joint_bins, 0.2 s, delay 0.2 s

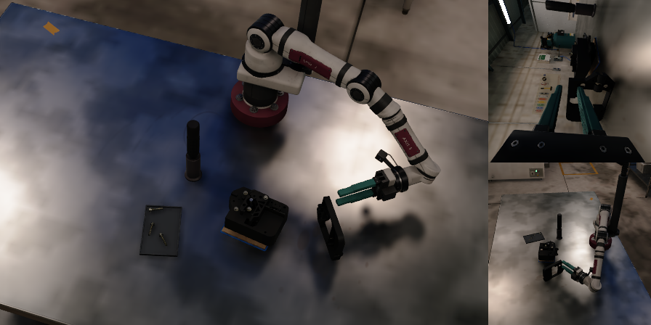R joints -71 85 48 -124 147 -9, 320 303 106, 60 -80 -4, -1 4 -100, 30. Camera 1371 277 1568, -59 -13 -80, -29 96 5

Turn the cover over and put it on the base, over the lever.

128 129 127 126 130 126 94
